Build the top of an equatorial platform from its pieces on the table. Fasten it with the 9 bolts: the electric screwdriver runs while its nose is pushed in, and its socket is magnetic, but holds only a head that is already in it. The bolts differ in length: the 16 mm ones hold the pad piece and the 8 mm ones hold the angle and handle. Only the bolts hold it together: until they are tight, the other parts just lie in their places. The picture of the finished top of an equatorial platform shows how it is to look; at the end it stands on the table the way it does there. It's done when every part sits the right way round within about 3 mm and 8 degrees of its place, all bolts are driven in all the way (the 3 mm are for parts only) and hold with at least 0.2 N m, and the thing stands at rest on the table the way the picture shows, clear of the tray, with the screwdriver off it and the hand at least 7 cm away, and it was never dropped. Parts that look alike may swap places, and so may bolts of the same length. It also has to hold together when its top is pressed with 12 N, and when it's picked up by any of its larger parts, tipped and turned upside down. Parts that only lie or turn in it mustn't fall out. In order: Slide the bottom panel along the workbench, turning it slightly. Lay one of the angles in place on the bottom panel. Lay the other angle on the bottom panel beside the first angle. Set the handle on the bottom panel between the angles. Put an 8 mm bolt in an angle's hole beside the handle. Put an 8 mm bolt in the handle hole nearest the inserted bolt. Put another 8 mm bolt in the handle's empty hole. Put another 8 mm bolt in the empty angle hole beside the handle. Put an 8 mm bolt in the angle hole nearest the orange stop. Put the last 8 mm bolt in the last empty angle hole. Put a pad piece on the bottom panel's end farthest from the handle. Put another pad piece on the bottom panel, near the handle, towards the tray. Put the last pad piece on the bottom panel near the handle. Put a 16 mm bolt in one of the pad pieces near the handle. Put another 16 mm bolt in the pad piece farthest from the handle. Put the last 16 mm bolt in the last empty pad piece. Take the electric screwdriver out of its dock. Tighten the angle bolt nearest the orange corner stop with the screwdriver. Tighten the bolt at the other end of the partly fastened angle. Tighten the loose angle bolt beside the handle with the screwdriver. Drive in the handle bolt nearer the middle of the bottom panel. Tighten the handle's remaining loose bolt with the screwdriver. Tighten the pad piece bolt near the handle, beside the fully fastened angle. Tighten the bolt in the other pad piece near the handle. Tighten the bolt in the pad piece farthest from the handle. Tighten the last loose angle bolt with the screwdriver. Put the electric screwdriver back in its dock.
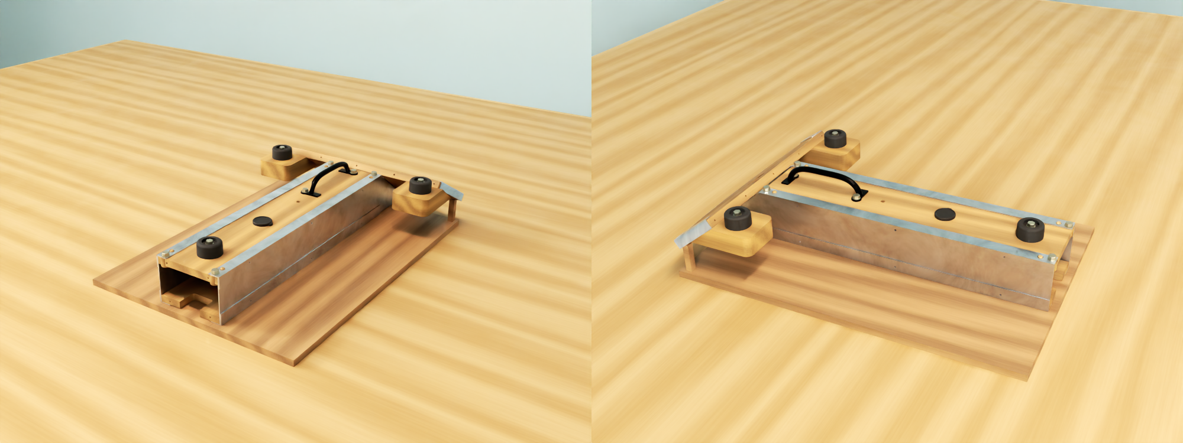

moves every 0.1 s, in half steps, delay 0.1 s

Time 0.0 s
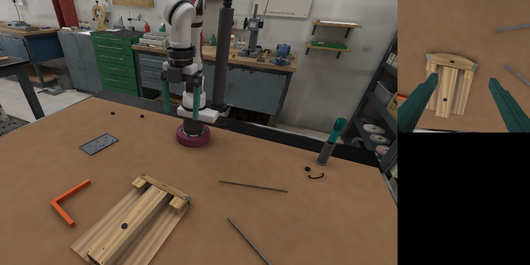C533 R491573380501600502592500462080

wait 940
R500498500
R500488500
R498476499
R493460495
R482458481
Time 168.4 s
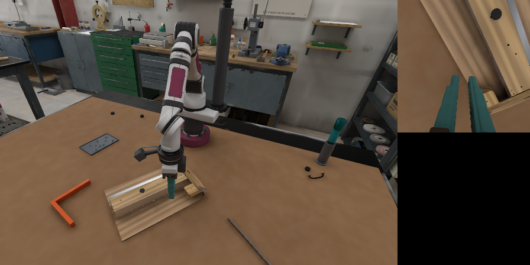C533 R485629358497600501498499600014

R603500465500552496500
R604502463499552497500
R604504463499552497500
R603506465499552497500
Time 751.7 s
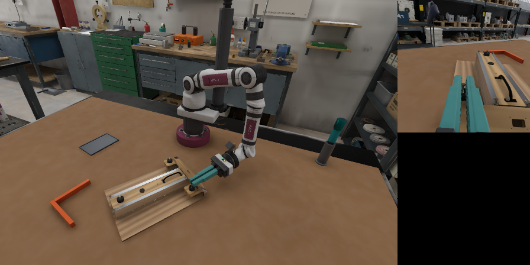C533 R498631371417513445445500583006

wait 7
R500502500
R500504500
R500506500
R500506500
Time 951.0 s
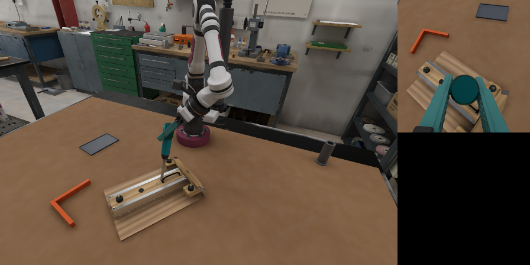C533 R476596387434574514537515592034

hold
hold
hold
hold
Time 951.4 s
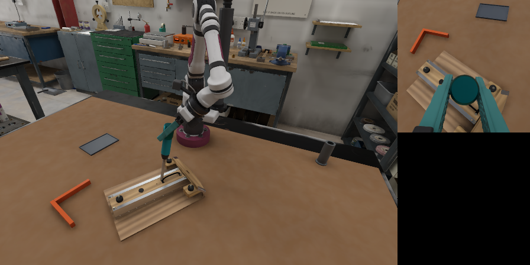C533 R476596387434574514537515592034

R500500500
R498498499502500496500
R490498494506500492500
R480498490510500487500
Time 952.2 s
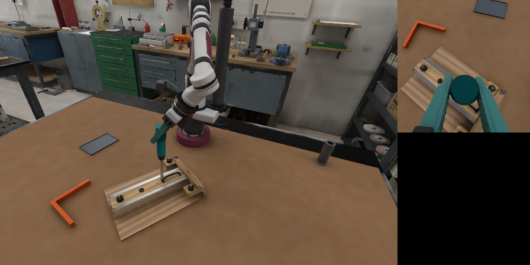C533 R471595384445580522539502592034

R492496492
hold
R500500500
R500502500
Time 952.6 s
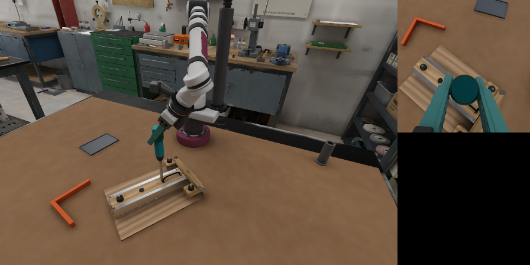C533 R469595383447581523538499593034

hold
hold
hold
hold
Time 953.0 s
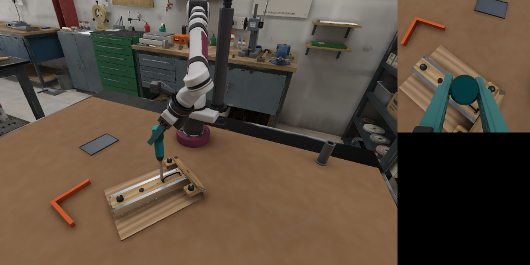C533 R469595383447581523538499593034

hold
hold
hold
hold
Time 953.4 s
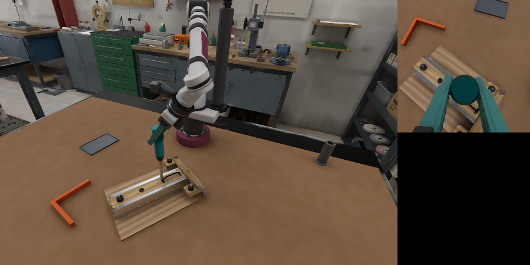C533 R469595383447581523538499593034

hold
hold
hold
hold
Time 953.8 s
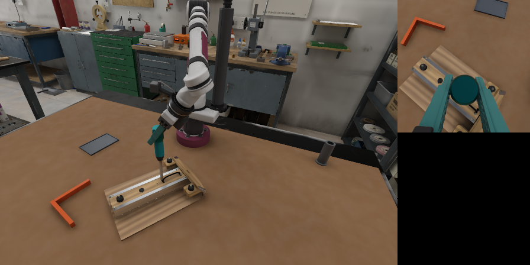C533 R469595383447581523538499593034

hold
hold
hold
hold
hold
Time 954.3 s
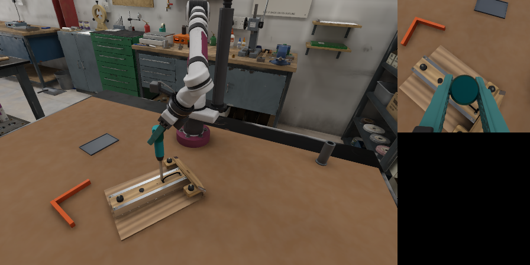C533 R469595383447581523538499593034

hold
hold
hold
hold
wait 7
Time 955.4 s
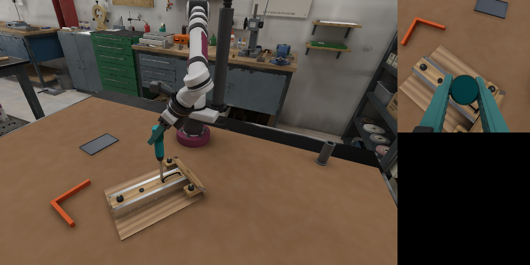C533 R469595383447581523538499593034

hold
hold
R500504500
R502508501
R501508503
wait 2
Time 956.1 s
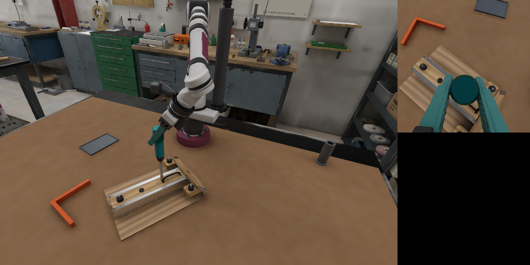C533 R470596383446581522538500593034

hold
hold
hold
hold
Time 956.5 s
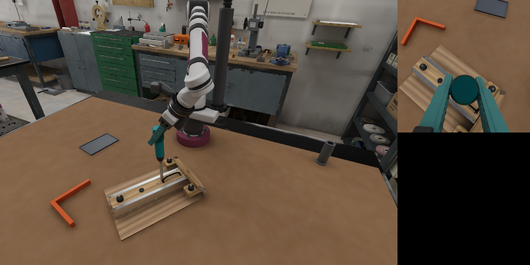C533 R470596383446581522538500593034

hold
hold
R500506500
R498506499
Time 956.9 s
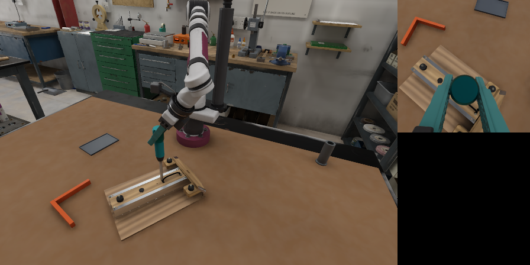C533 R470596383446581522538500593034

hold
R500502500
R500500500
R500498500
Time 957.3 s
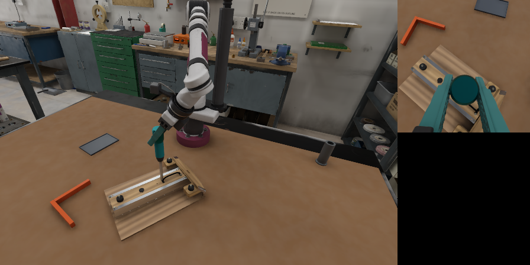C533 R470596383446581522538499593034

hold
R500500500
hold
hold
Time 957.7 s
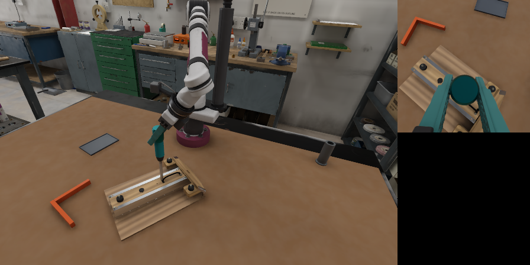C533 R470596383446581522538499593034

hold
hold
hold
hold
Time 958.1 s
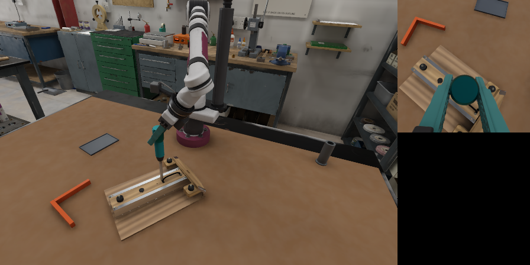C533 R470596383446581522538499593034

hold
hold
hold
hold
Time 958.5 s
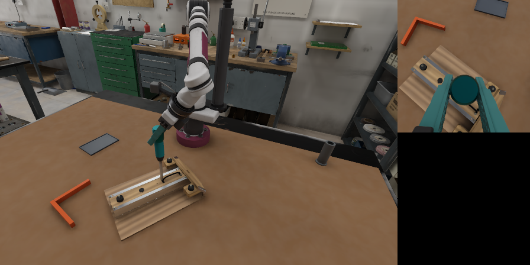C533 R470596383446581522538499593034

hold
hold
hold
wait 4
R498502499
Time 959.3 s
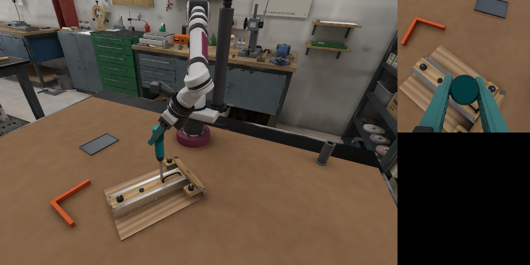C533 R470596383446581522538499593034

R493502501500500496500
R485504505498500490500
R475504509494500484500
R467506512491500479500
